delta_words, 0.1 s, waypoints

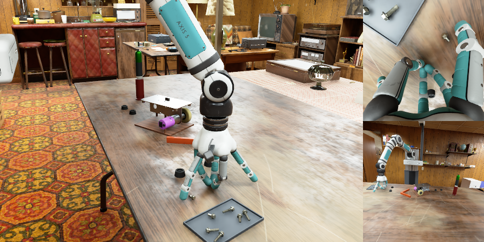R 81 422 699, 0 100 0, -39 0 92, 4, tips 0 -11 146, 93 -30 143, 6 8 146, -6 8 146, -102 -33 139. Base. Camera 437, 0 35 94, 100 0 0

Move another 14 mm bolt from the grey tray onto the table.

R down 1 tipaway 0 open 1t500499500i501500499m501501500r500501500l500500500 B500500500
